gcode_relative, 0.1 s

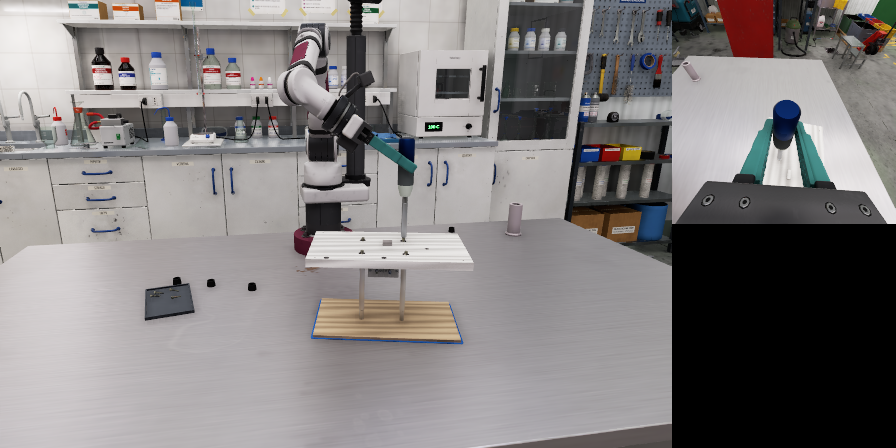R 437 101 307, 10 82 -57, 99 -12 -1, 30. Camera 1274 -168 449, -95 15 -28, 16 99 -1

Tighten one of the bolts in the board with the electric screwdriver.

G91 G1 X0.4 Y0.0 Z-0.5 A0.0 B0.0 C0.0 S0.0
